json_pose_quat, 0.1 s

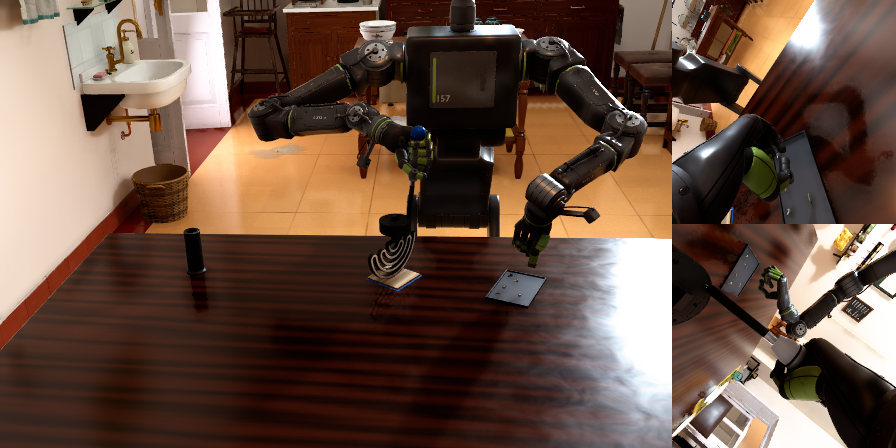R 485 -104 291, 97 18 -18, -22 95 -20, 0, tips 35 63 103, 20 36 69, 5 35 69, -9 31 65, -21 29 63. L 445 147 47, 12 -20 -97, 97 -16 15, 0, tips 17 -36 106, 19 -58 108, 7 -44 74, -10 -40 66, -22 -39 60. Base. Camera 1986 -103 828, -91 -11 -40, -11 99 -4
{"right": {"position": [0.485, -0.104, 0.291], "rotation": [0.640, -0.151, 0.753, -0.007], "gripper": 0.000, "thumb": [0.035, 0.063, 0.103], "index": [0.020, 0.036, 0.069], "middle": [0.005, 0.035, 0.069], "ring": [-0.009, 0.031, 0.065], "little": [-0.021, 0.029, 0.063]}, "left": {"position": [0.445, 0.147, 0.047], "rotation": [0.115, 0.762, 0.637, -0.017], "gripper": 0.000, "thumb": [0.017, -0.036, 0.106], "index": [0.019, -0.058, 0.108], "middle": [0.007, -0.044, 0.074], "ring": [-0.010, -0.040, 0.066], "little": [-0.022, -0.039, 0.060]}, "base": [0.000, 0.000, 0.000]}

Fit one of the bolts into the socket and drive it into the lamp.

{"right": {"position": [0.476, -0.112, 0.296], "rotation": [0.661, -0.133, 0.738, 0.010], "thumb": [0.034, 0.065, 0.102], "index": [0.022, 0.044, 0.058], "middle": [0.006, 0.045, 0.056], "ring": [-0.010, 0.040, 0.051], "little": [-0.021, 0.040, 0.048]}, "left": {"index": [0.018, -0.057, 0.107]}}
